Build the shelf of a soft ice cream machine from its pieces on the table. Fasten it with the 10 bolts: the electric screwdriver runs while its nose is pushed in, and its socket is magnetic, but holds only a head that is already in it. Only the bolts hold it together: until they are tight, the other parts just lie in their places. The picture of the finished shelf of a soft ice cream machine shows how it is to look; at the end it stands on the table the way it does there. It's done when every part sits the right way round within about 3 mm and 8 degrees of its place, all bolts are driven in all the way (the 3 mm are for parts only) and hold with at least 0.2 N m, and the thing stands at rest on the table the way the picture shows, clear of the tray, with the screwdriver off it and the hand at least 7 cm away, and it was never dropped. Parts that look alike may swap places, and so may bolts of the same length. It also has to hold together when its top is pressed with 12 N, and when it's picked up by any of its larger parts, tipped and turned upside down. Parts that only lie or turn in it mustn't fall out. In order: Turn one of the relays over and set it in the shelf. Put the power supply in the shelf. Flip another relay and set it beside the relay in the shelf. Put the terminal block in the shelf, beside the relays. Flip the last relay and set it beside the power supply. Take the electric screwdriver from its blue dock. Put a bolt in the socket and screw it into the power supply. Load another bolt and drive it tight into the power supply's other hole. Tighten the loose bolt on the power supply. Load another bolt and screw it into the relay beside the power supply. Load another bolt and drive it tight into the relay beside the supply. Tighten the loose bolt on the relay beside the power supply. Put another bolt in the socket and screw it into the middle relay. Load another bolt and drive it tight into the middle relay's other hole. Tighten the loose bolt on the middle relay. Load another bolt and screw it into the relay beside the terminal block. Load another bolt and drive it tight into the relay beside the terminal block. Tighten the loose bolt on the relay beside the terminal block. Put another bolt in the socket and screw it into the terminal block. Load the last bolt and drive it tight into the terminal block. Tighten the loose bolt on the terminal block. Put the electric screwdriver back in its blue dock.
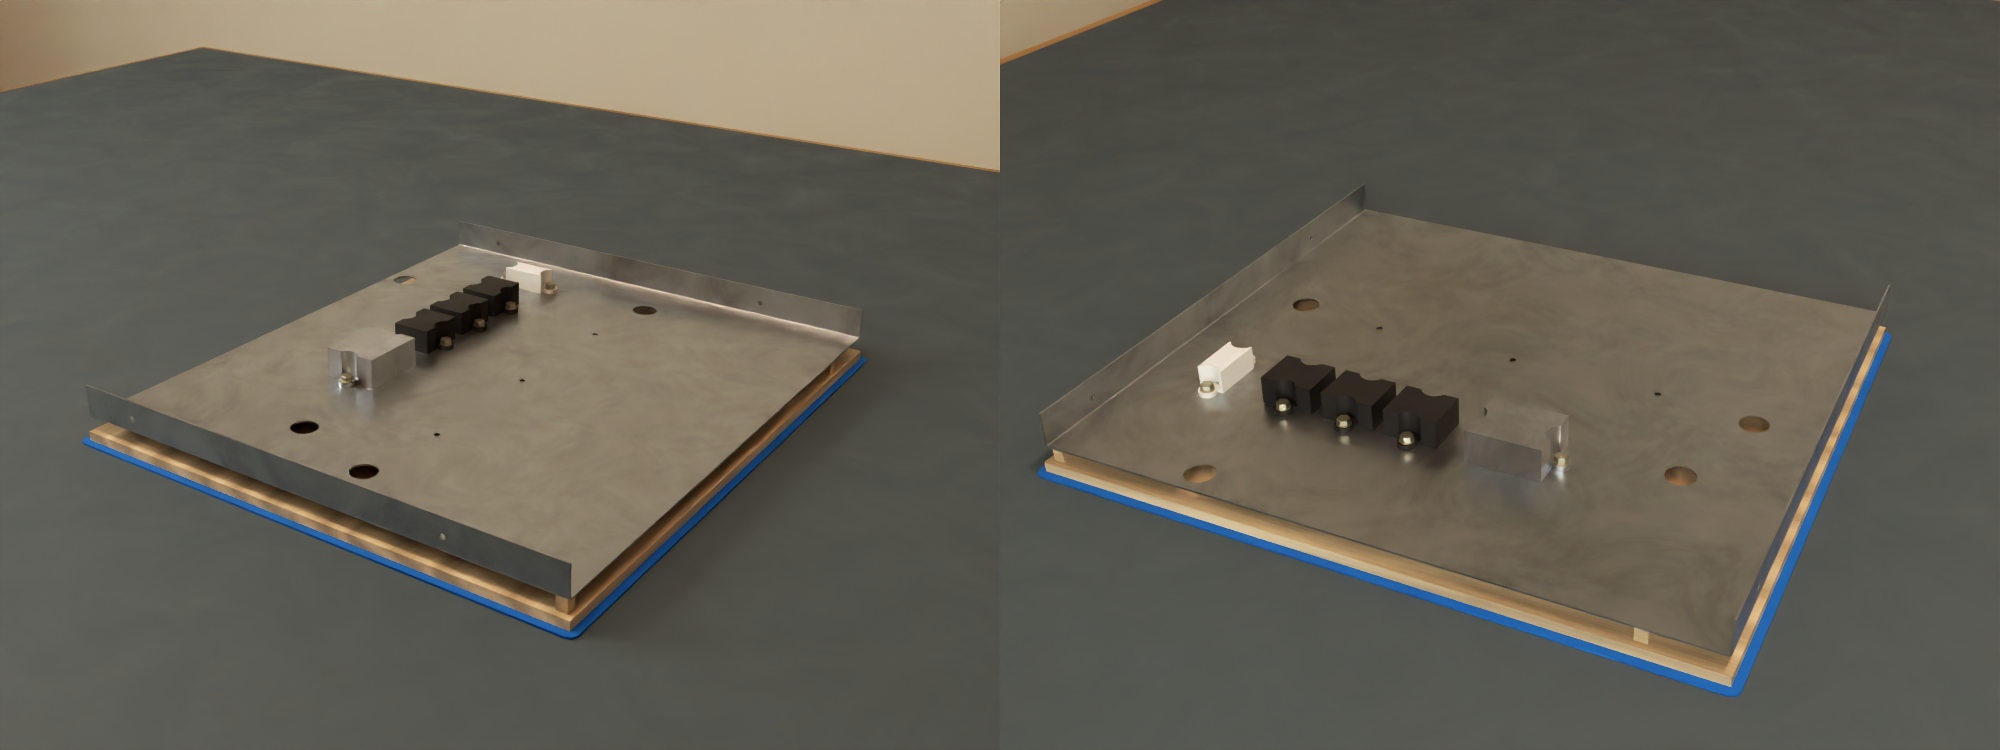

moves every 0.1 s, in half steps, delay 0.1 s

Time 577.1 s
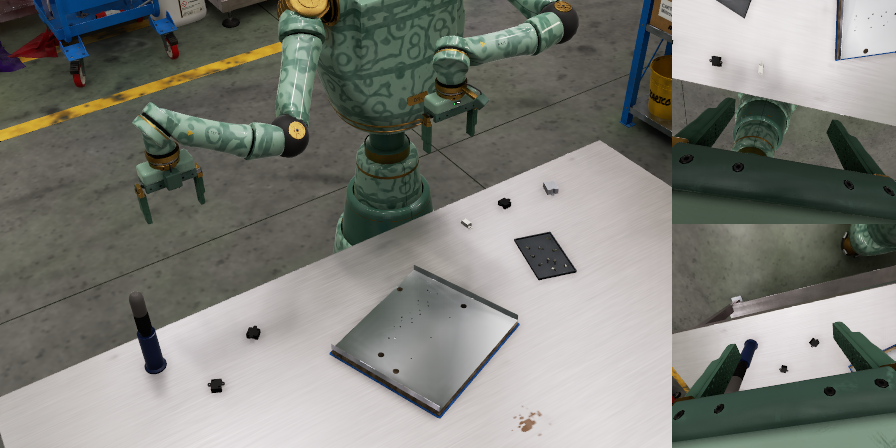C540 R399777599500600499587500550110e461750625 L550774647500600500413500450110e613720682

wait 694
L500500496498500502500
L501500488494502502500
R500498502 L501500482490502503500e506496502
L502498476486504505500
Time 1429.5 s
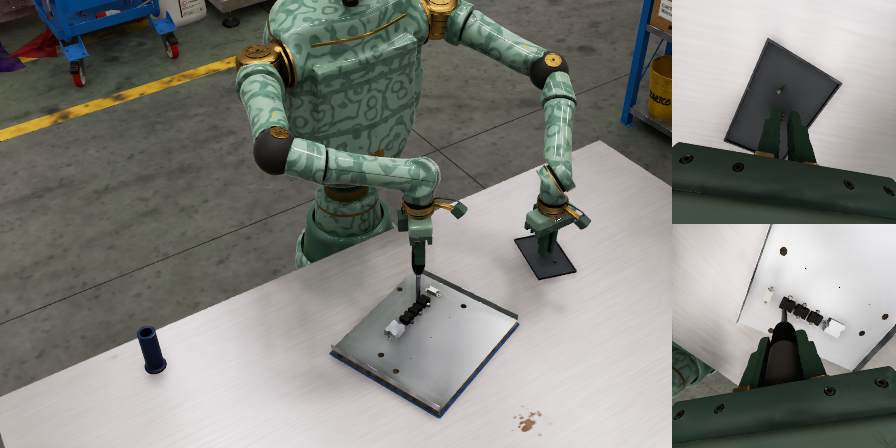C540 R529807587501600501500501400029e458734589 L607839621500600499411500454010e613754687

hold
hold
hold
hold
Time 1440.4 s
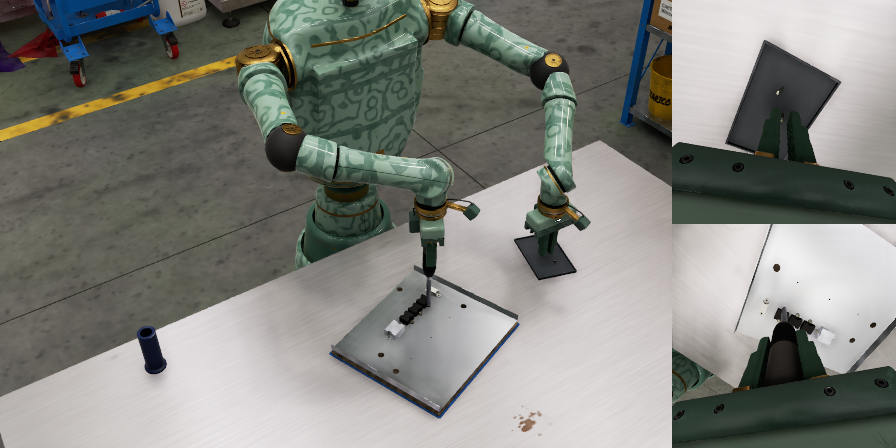C540 R535805583500600500499500400029e464733590 L607839621500600500410500456010e613754687

hold
hold
hold
hold
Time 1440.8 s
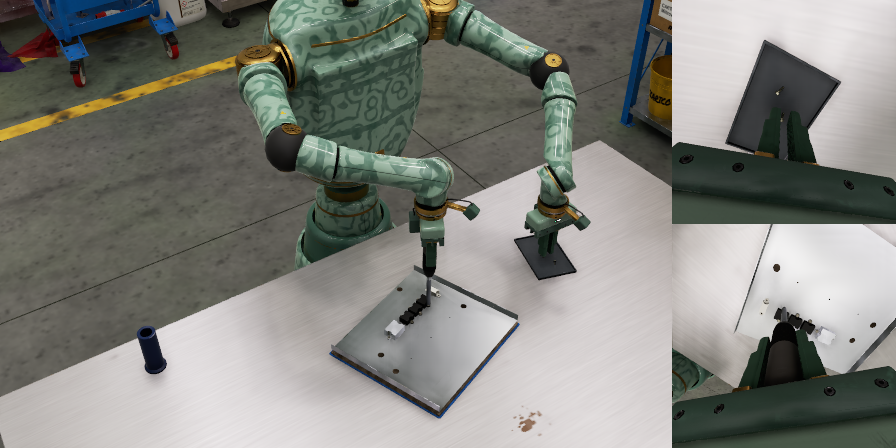C540 R535805583500600500499500400029e464733590 L607839621500600500410500456010e613754687

hold
hold
hold
hold
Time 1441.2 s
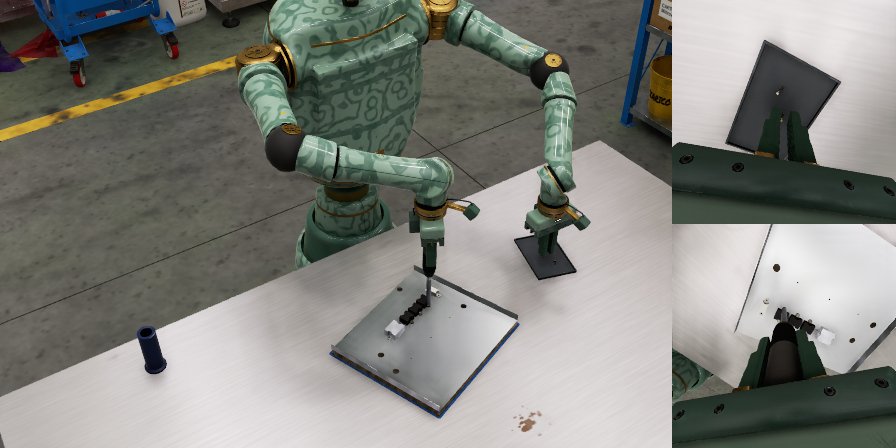C540 R535805583500600500499500400029e464733590 L607839621500600500410500456010e613754687

hold
hold
hold
hold
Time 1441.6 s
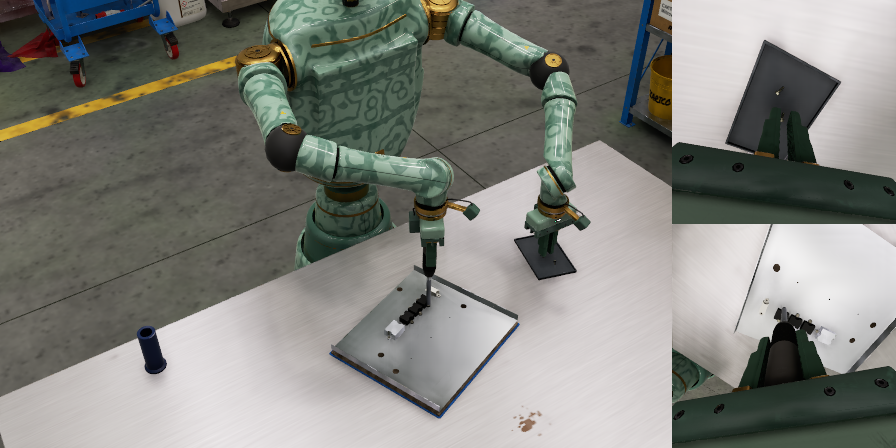C540 R535805583500600500499500400029e464733590 L607839621500600500410500456010e613754687

hold
hold
hold
hold
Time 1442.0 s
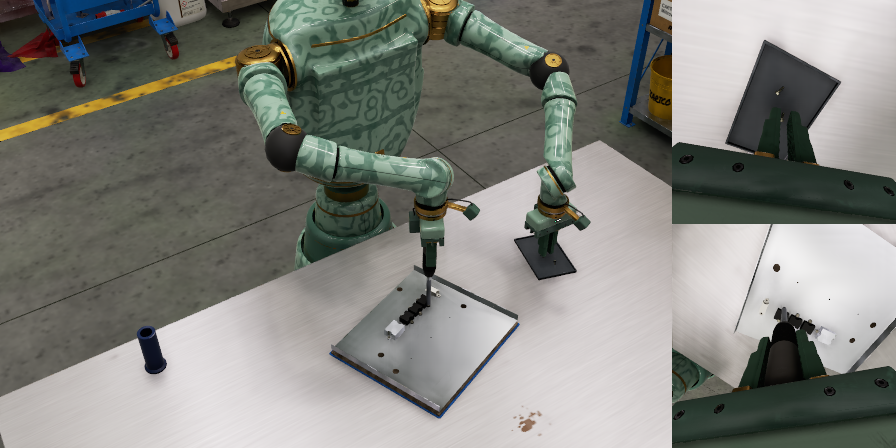C540 R535805583500600500499500400029e464733590 L607839621500600500410500456010e613754687

hold
hold
hold
hold
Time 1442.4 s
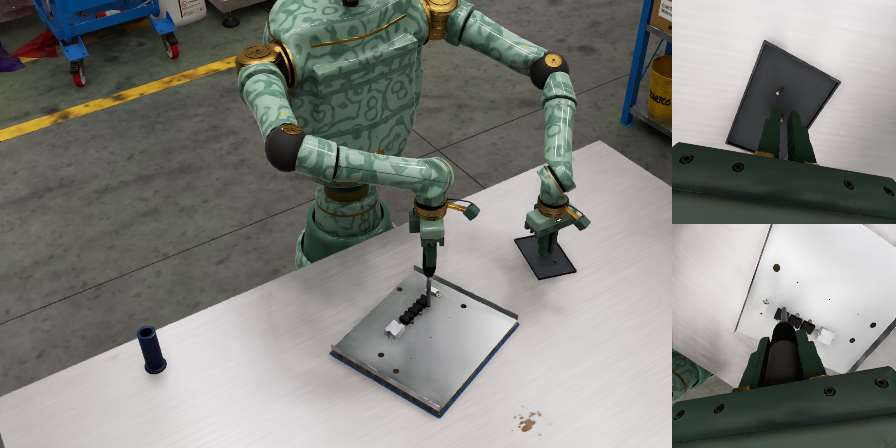C540 R535805583500600500499500400029e464733590 L607839621500600500410500456010e613754687

hold
hold
hold
hold
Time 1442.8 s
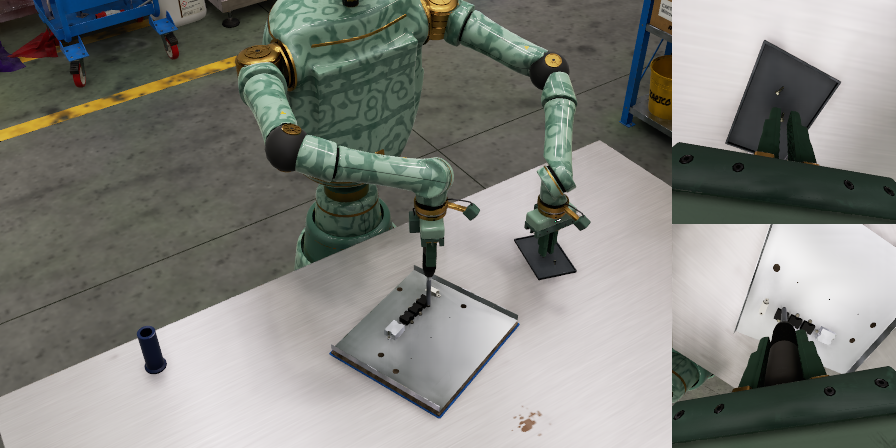C540 R535805583500600500499500400029e464733590 L607839621500600500410500456010e613754687

hold
hold
hold
hold
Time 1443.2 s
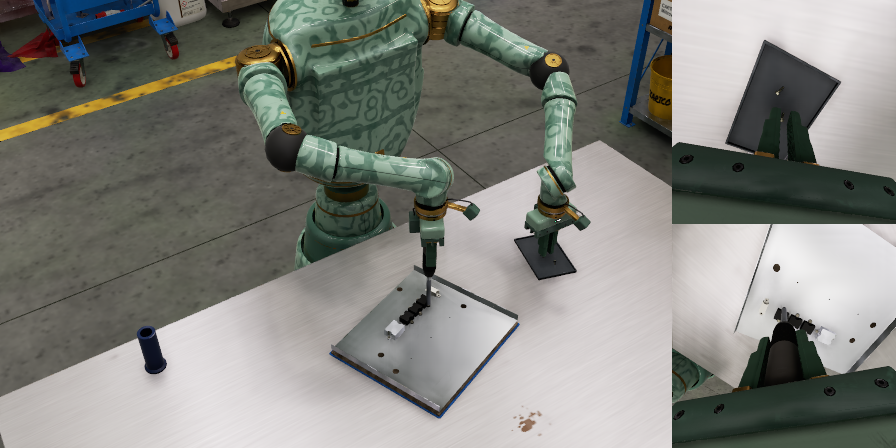C540 R535805583500600500499500400029e464733590 L607839621500600500410500456010e613754687

hold
hold
hold
hold
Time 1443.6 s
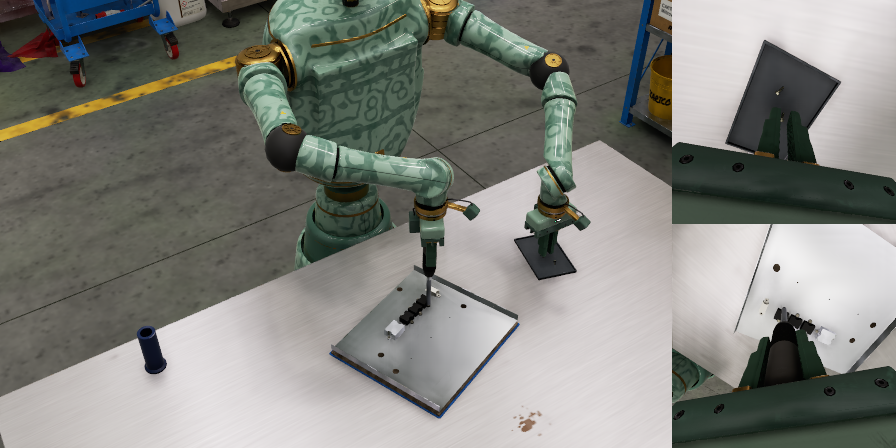C540 R535805583500600500499500400029e464733590 L607839621500600500410500456010e613754687

hold
hold
hold
hold
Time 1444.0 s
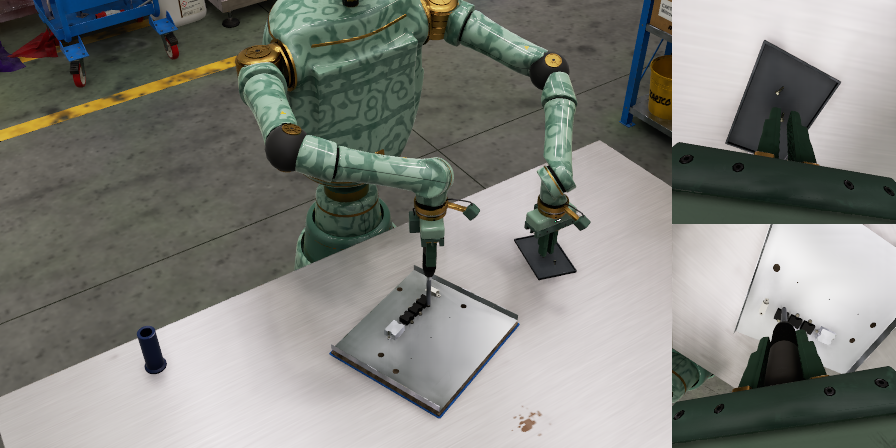C540 R535805583500600500499500400029e464733590 L607839621500600500410500456010e613754687

hold
hold
hold
R498500502
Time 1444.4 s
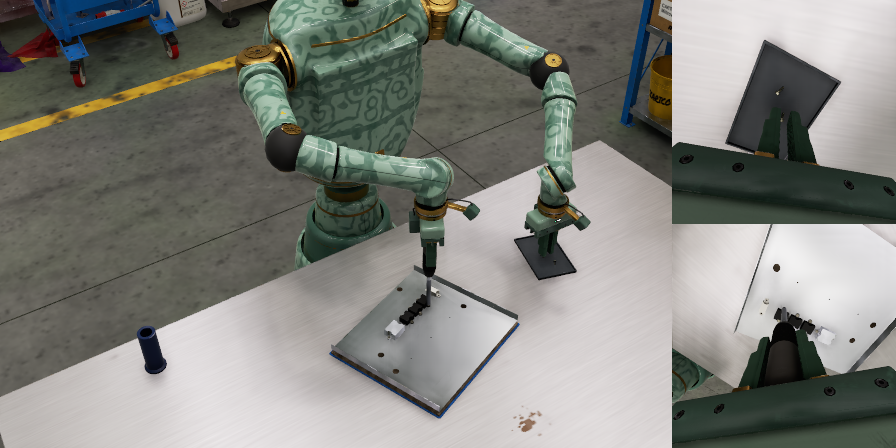C540 R535805583500600500499500400029e464733590 L607839621500600500410500456010e613754687

R498504502
R498508502
R500506502
R500506502
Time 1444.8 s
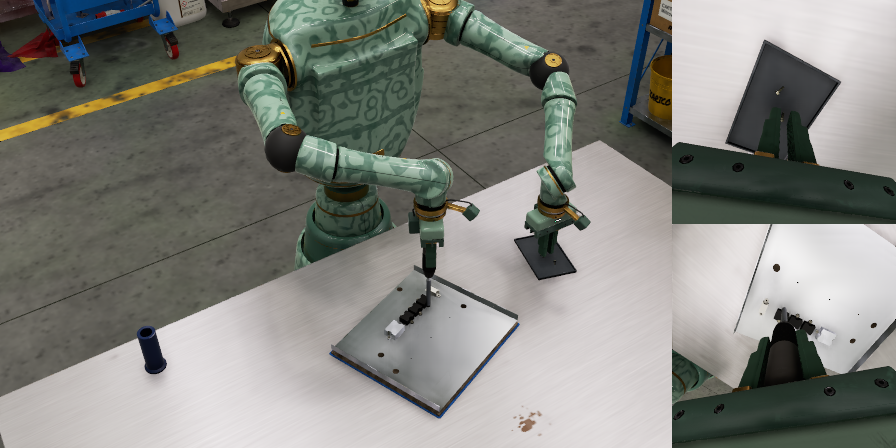C540 R534805583501600500499500400029e464733590 L607839621500600500410500456010e613754687

hold
R498506500
hold
hold
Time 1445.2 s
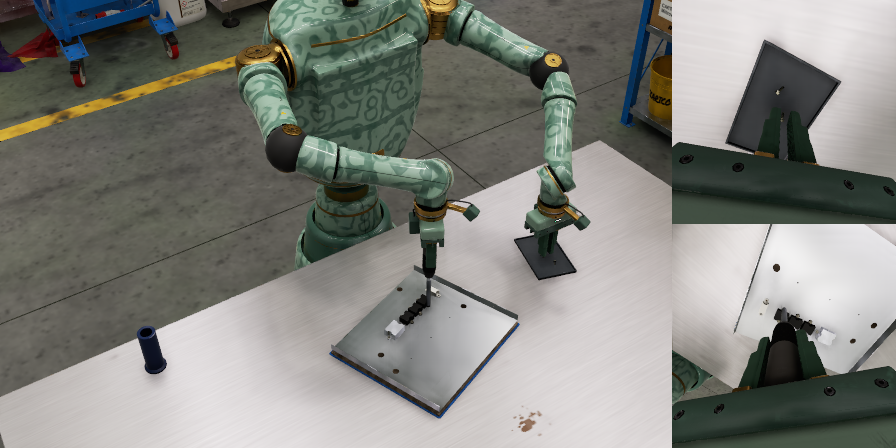C540 R534806583501600500499500400029e464734590 L607839621500600500410500456010e613754687

R500506502
R500508502 L500500500
L500506500
R498508500 L500512500500502500500
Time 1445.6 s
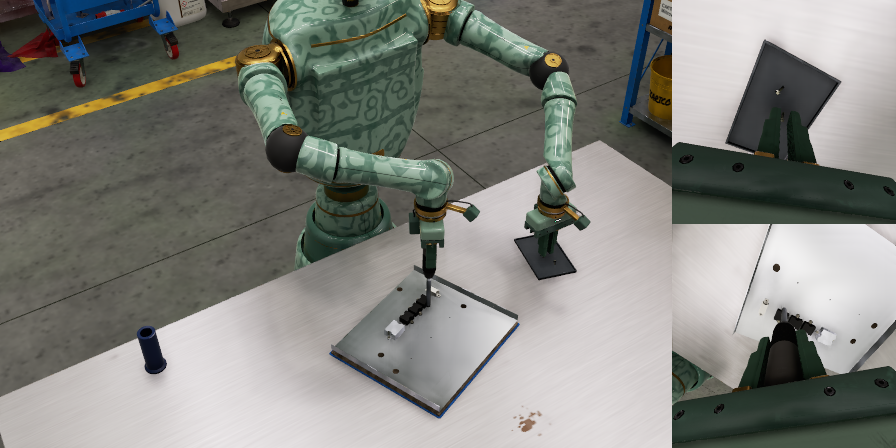C540 R535806583500600499499499400029e465734590 L607839621500600500410500456010e613754687

L500514500
L500514500
R500508502 L498512500500502498500
L498510500
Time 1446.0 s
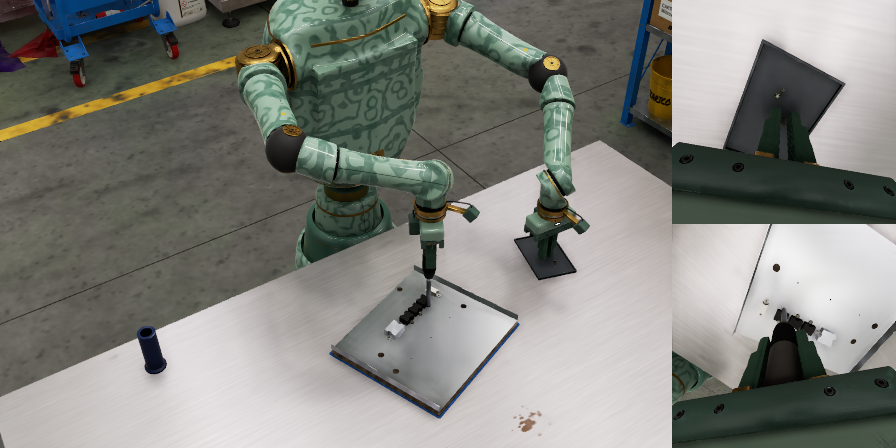C540 R534806583501600500499500400029e464734590 L607842621500600500410500457010e612756687

R498508500 L500508500500500500500
R498508500
L500502500
R500510502 L500500502500500500503
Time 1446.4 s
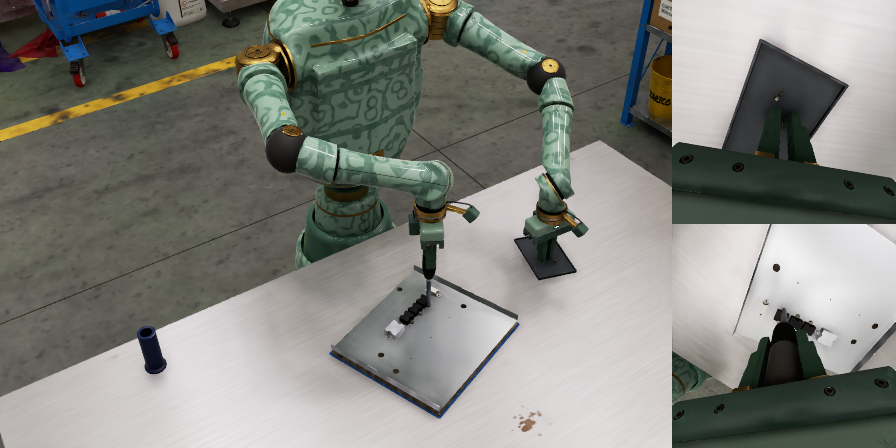C540 R534807583501600500499500400029e464734590 L607844621500600500410500457010e611757686

hold
L500500500500500500495
hold
hold
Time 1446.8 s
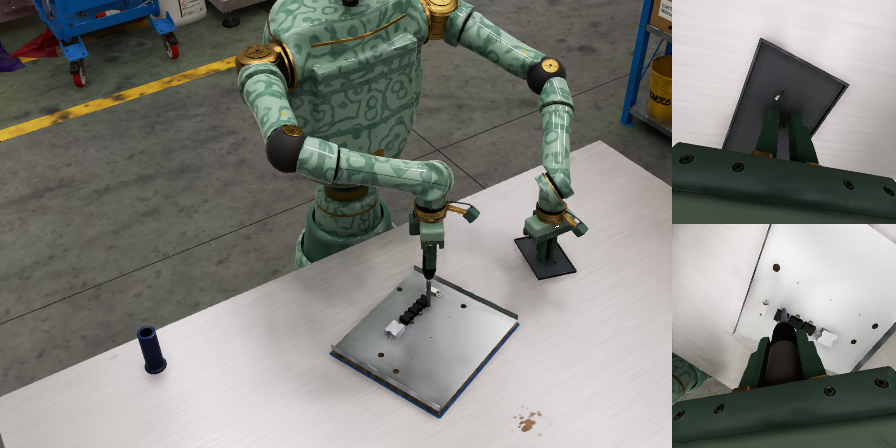C540 R535807583500600499499499400029e465734590 L607844622500600500410500457009e612757686

hold
hold
R498510500
hold
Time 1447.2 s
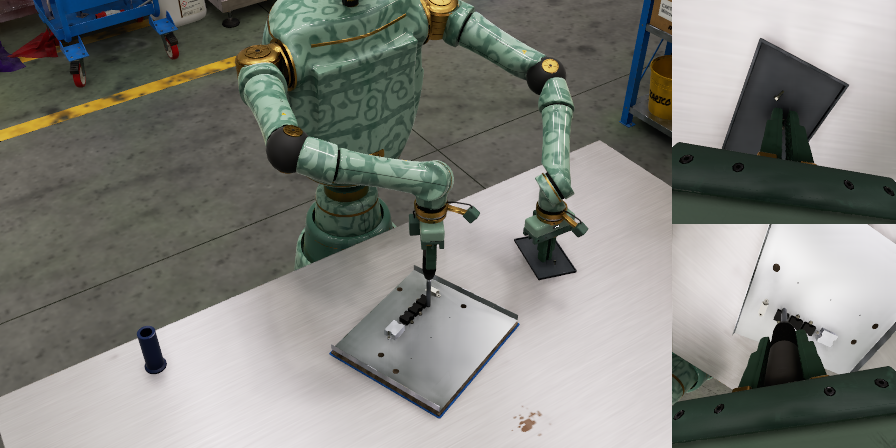C540 R535807583500600499499499400029e465734590 L607844622500600500410500457006e612757686

L500500500500500500503
L500500500500500500494
hold
hold
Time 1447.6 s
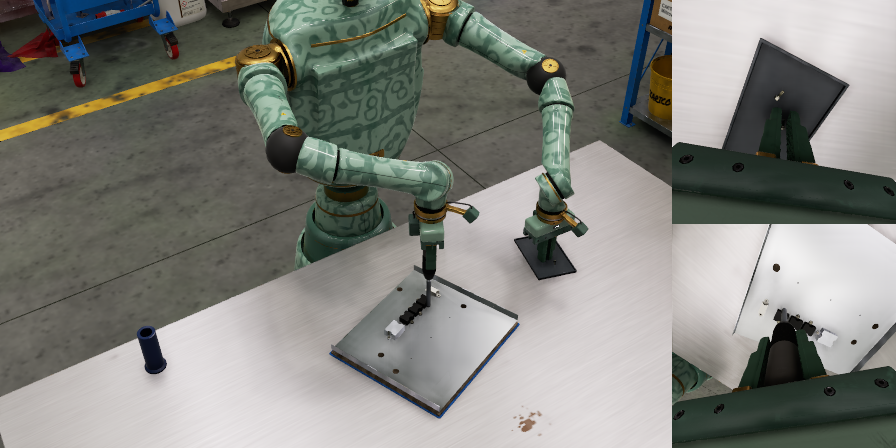C540 R534807583501600500499500400029e465734590 L607844622500600500410500457008e612757686

hold
hold
hold
hold
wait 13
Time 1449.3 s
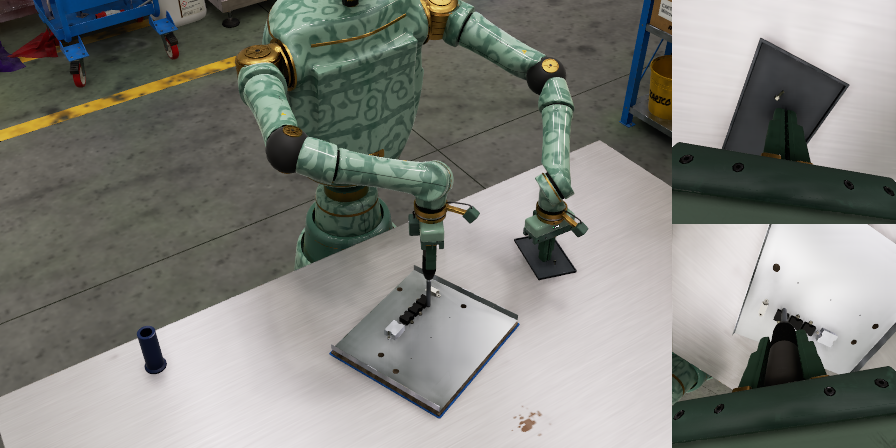C540 R534807583501600500499500400029e465734590 L607844622500600500410500457002e612757686

hold
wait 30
R498502502 L500492500
R498488502 L500478500500498500500
R500470502 L502472502497484508500
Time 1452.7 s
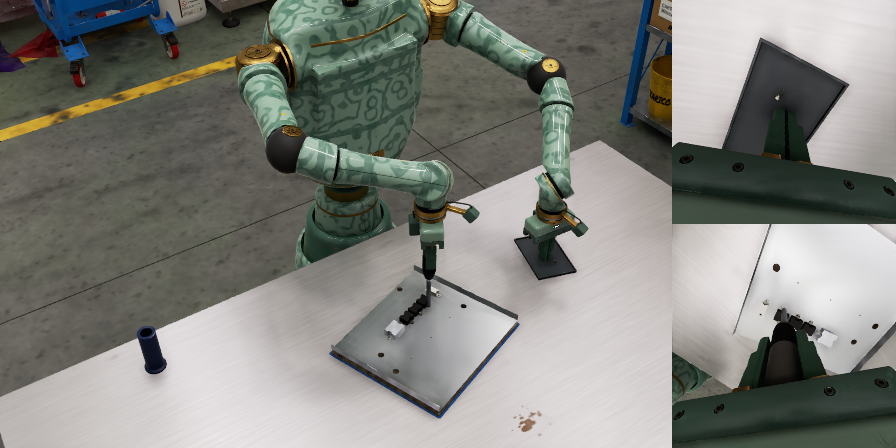C540 R534807583501600499499499400029e464734590 L607844622500600500410500457002e612756687

R504450504 L502474506493458518500
R527448518505498492500 L503480508490440525500
R560468536511498483500 L503490508492434532500
R583486548516500477500 L505496508496434534500
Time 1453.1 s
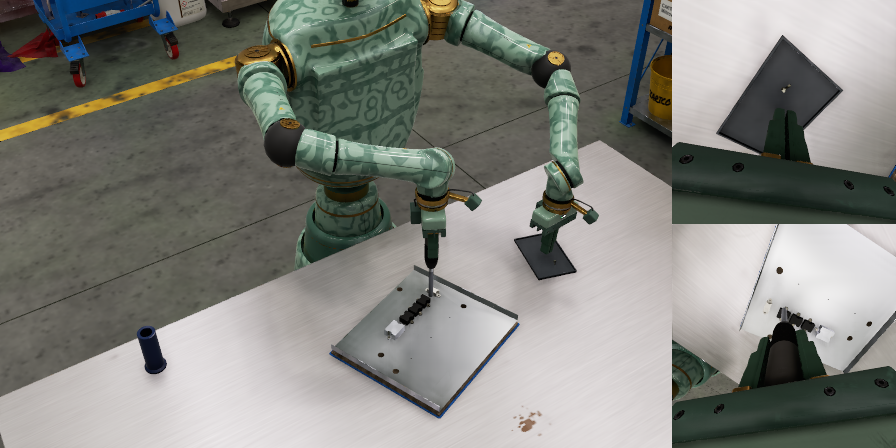C540 R537798585503600501499501400029e464730590 L608838622490599494426488434002e616755693

R595492552516500473500 L508498507500434534500
R596492558516500469500 L506496506502434536500
R594494558516500469500 L505496508505436538500
R594494558516500469500 L505496508507438541500
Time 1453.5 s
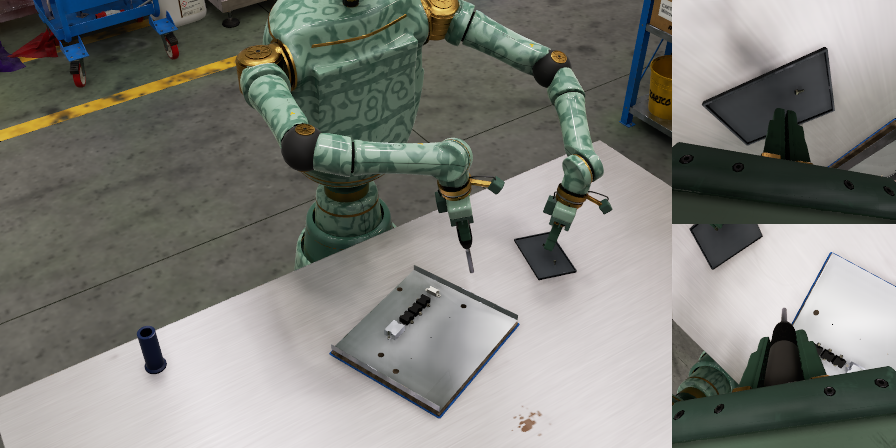C540 R557796596522597513501513401029e473736593 L609837624470594483473474407002e618760700

R596496556516500469500 L505496508511440543500
R595498554516500471500 L503494508515442545500
R587502550516500473500 L502490506517444545500
R567510541511500479500 L500484504516456537500
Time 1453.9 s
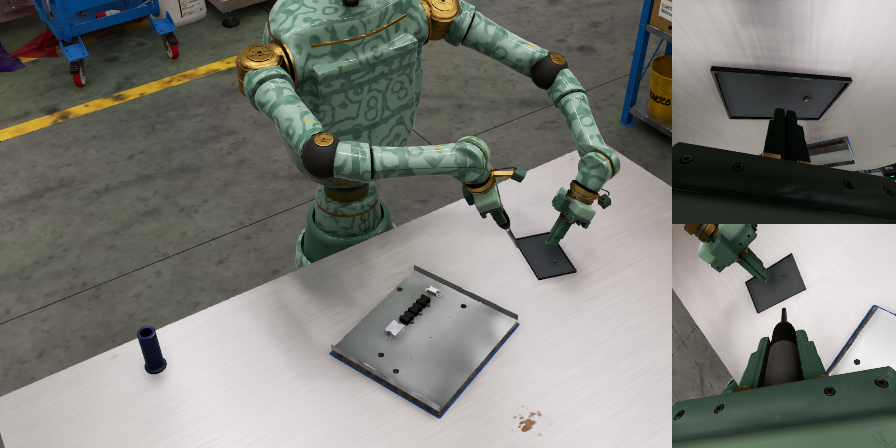C540 R578796608542587525505525403029e483745598 L610836625451583472526483405002e618764705

R540518525 L494482500510474525500
R517514511 L492484497505486514500
R504506504 L494492500
hold
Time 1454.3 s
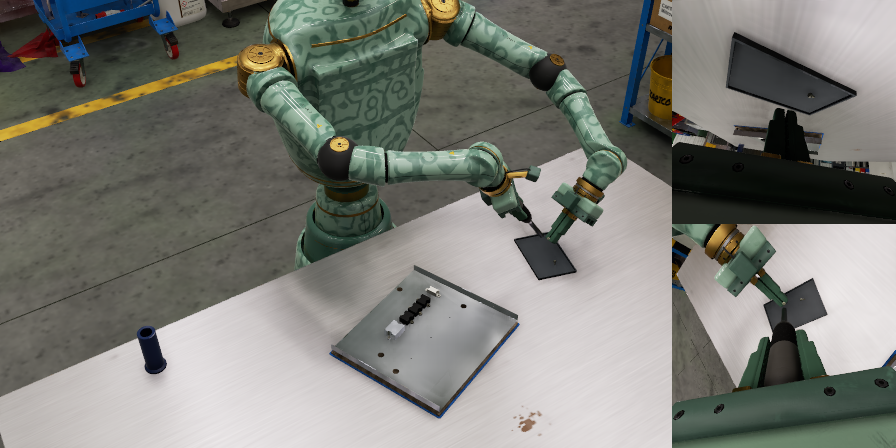C540 R588799614549582529508529405029e489750603 L610833625442574466550499413002e617766707

hold
hold
hold
hold
hold
hold
hold
hold
hold
hold
hold
hold
hold
L500498500
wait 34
L496498500
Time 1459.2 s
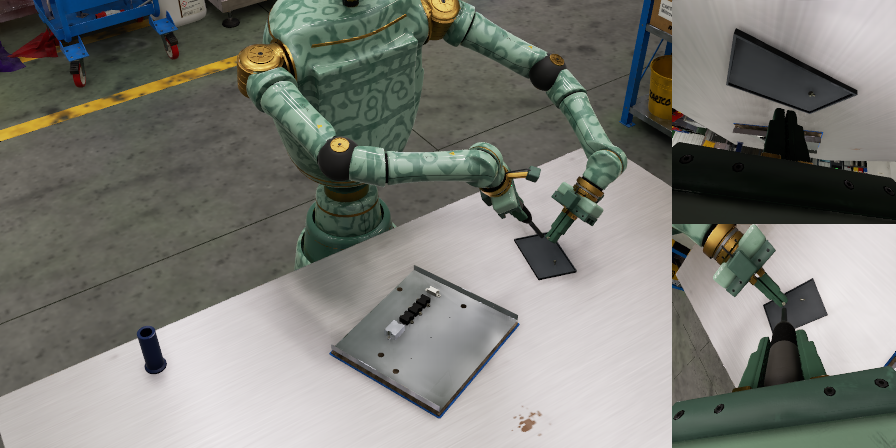C540 R588800614550582529508529405029e489750603 L610833625442574466550500413002e617766707

L488496499
L486494499
L488494499
L492494499
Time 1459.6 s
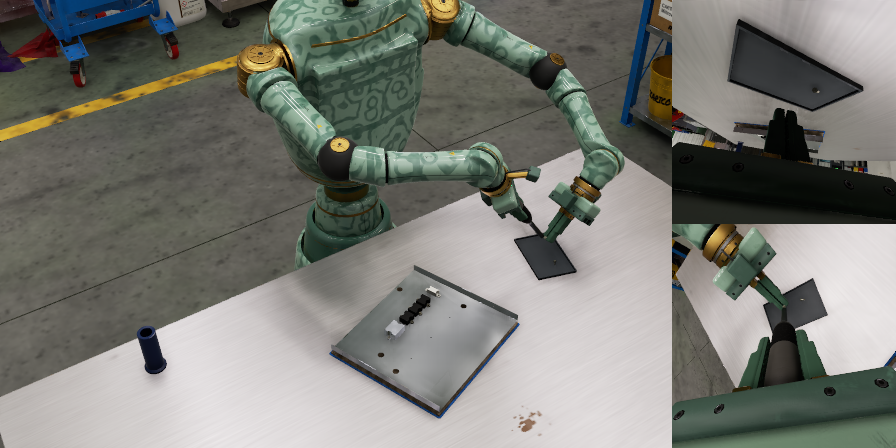C540 R588800614550582529508529405029e489750603 L608832625442574466550500413002e618766707

L494494500
L496494500
hold
L498496500
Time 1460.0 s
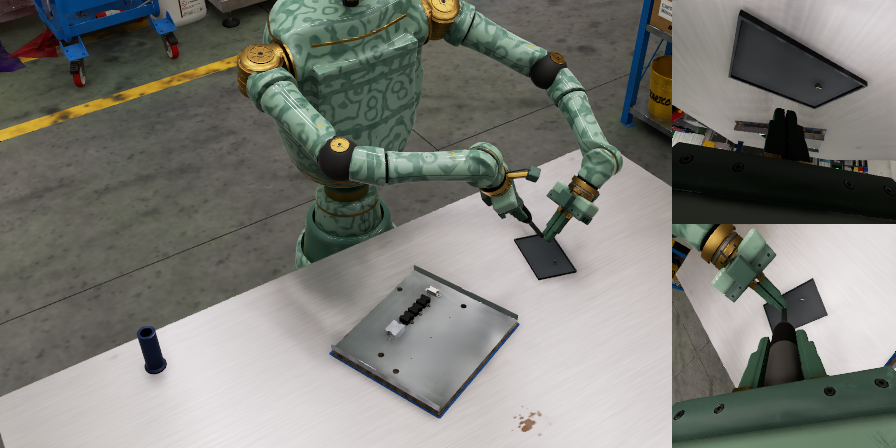C540 R588800614550582529508529405029e489750603 L607831625442574466550500413002e618765708

hold
hold
R500498502500500498500
hold
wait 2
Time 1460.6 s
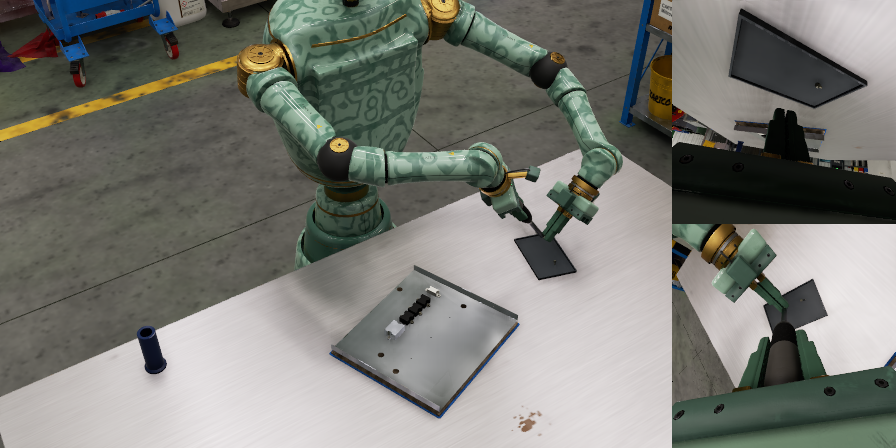C540 R588799614550582529508529405029e489750603 L607831625442574466550500413002e618765708

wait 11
L498498502
hold
hold
L498496500
L498494500
L498492498
L496492498
L494490498
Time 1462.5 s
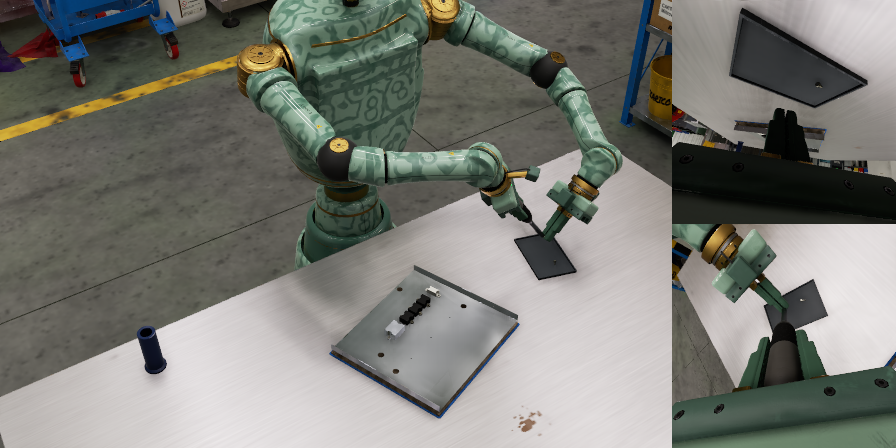C540 R588799614550582529508529405029e488750603 L607831625442574466550500413002e618765708

hold
L494490498
hold
hold
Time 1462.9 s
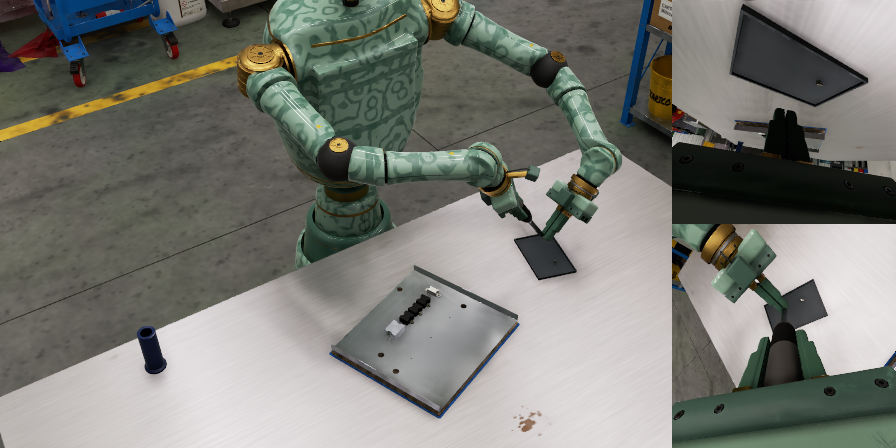C540 R588799614550582529508529405029e488750603 L606830624442574466550500413002e618765708

hold
L498496500
L498498500
L498500500500500502500
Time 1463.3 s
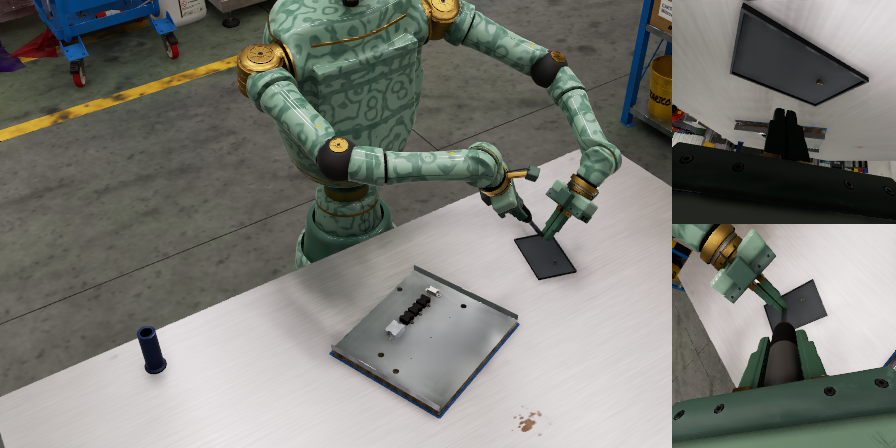C540 R588799613550582529508529405029e488750603 L606830624442574467550500413002e618765708

L498500500
hold
hold
R500500502
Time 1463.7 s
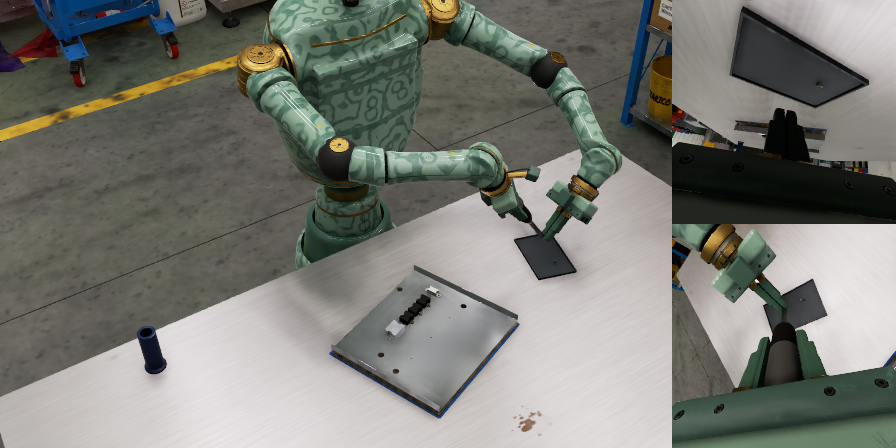C540 R588799614550582529508529404029e489750603 L606831625442574467550500413002e618765708

hold
hold
L498496500
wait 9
L498494498
L496492498
L496490498
L496490498
L494490498
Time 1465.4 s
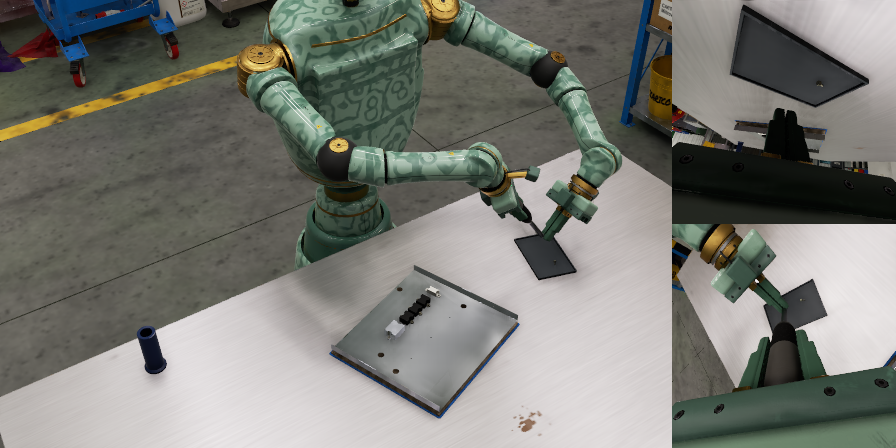C540 R588799613550582529508529405029e488750603 L606831624442575467550500413002e618765708

hold
hold
hold
L498496500
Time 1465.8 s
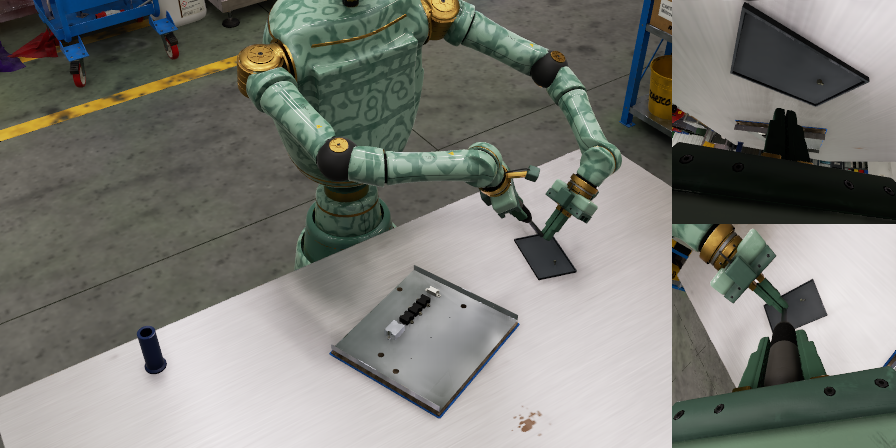C540 R588799613550582529508529405028e488750603 L606830624442575467550500413002e618764708

L500500500
L500500500
L500500500
hold
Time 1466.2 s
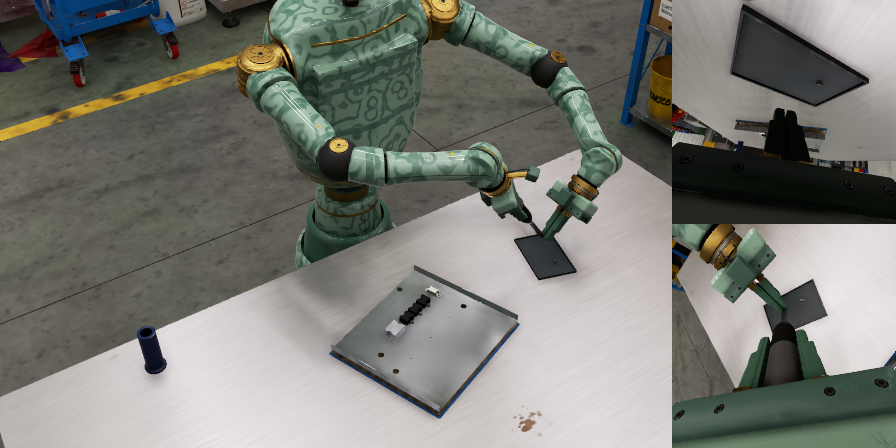C540 R588799614550582529508529405029e488750603 L606831624442574467550500413002e618765708

hold
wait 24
L498500500500500500514
L498500500500500500508
hold
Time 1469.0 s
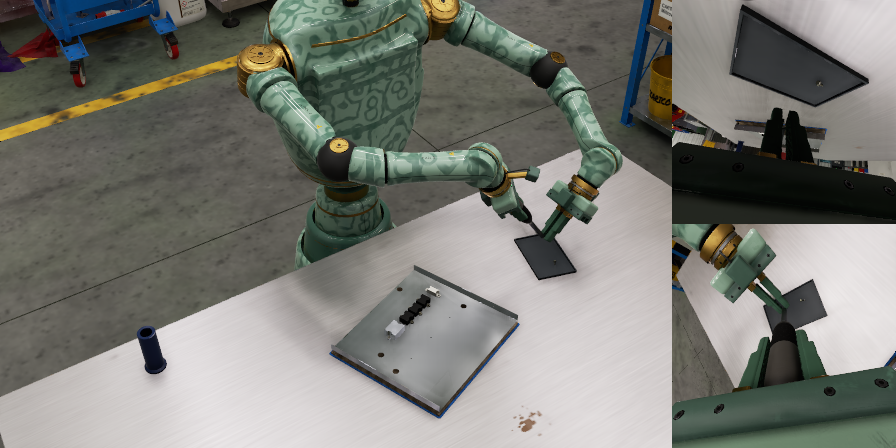C540 R588800614550582529508529405029e489751603 L606831624442574467550500413016e618765708

hold
R496492500 L504504502
R490482493500500502500 L510516507500498500500
R473478484497500508500 L512520507510488503500
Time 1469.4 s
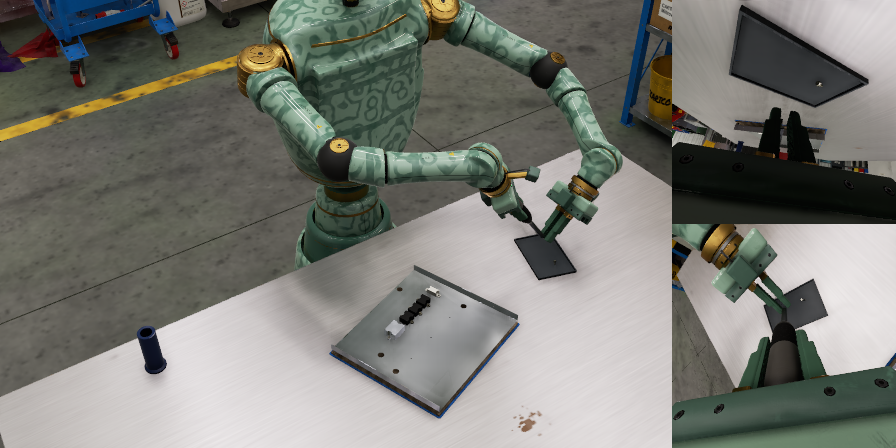C540 R588799614550582529508529405029e488750603 L607831624442574467550500413009e618765707

R446482474493500516500 L510516503530466508500
R422488463486500523500 L506508496543450511500
R411490456484500527500 L502502494545444511500
R407492454482500531500 L500500494546442509500
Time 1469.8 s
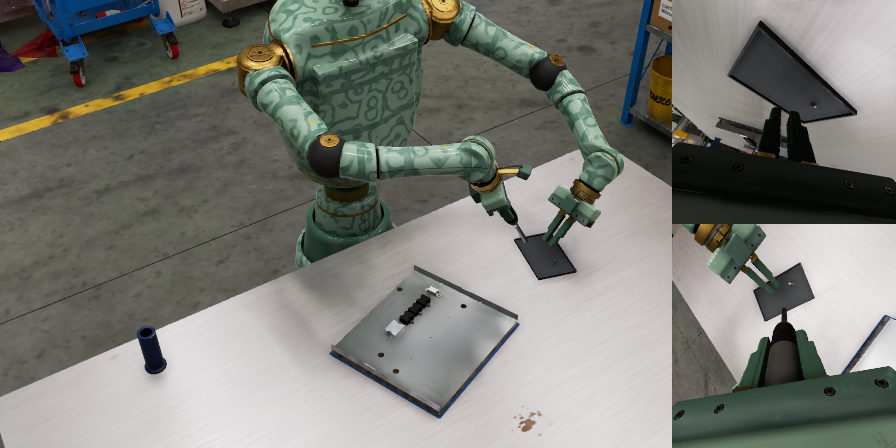C540 R577796608541588524505524403029e483744598 L609835625445577469567519429009e617765706

R407492454482500531500 L500500496546440509500
R405490454482502531500 L502498494544438509500
R403490454482502533500 L502498494542438509500
R411498458484500531500 L500496494540438509500
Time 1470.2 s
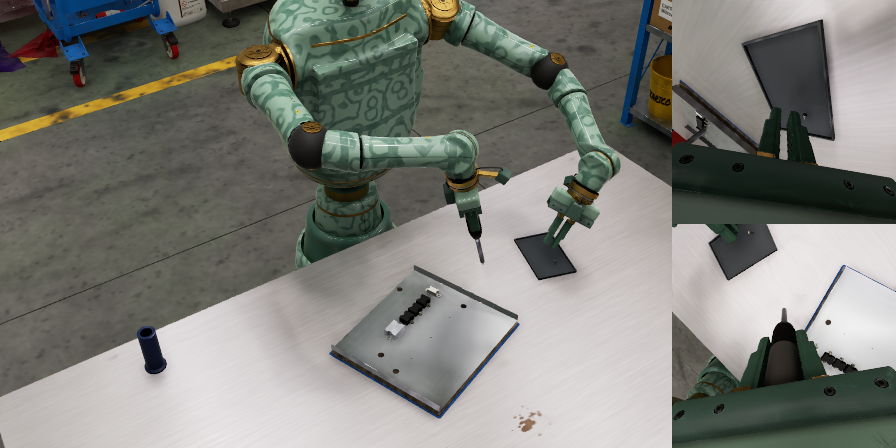C540 R557794598520597511501511401029e474733593 L609835623453584473588542476009e618763704

R428516463486500523500 L500498494538436506500
R452528475491500515500 L502500494538434506500
R477528488495500508500 L502498494536434506500
R494522498 L502498494536434504500
